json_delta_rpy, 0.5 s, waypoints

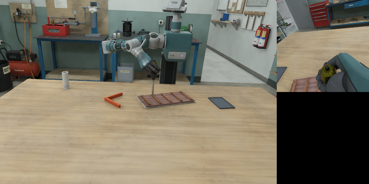R 510 -165 180, -2 75 -66, 100 -1 -4, 0, tips 15 40 122, 24 48 123, 6 50 123, -10 44 55, -22 42 51. Base. Camera 1684 -306 527, -92 2 -38, 1 100 4

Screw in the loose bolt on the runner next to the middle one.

{"arm": {"position": {"x": -1.0, "y": 0.0, "z": -5.7}, "rotation": {"roll": -0.1, "pitch": 0.2, "yaw": 0.0}, "thumb": {"thumb_x": -1.0, "thumb_y": 30.0, "thumb_z": -15.0}, "index": {"index_x": -3.2, "index_y": -9.0, "index_z": -4.3}, "middle": {"middle_x": -1.9, "middle_y": -15.1, "middle_z": -11.0}, "ring": {"ring_x": 0.1, "ring_y": -1.4, "ring_z": 1.4}, "little": {"little_x": 0.8, "little_y": -0.7, "little_z": 0.3}}}
